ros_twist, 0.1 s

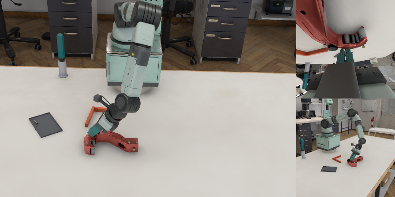R 459 -163 67, -19 -61 -77, 95 -30 0, 8. Camera 1730 -38 1091, -83 6 -56, 4 100 5

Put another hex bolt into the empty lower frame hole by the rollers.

twist: {linear: {x: -0.002, y: -0.003, z: -0.010}, angular: {x: 0.00, y: 0.00, z: 0.00}}
gripper: {position: 0.006}
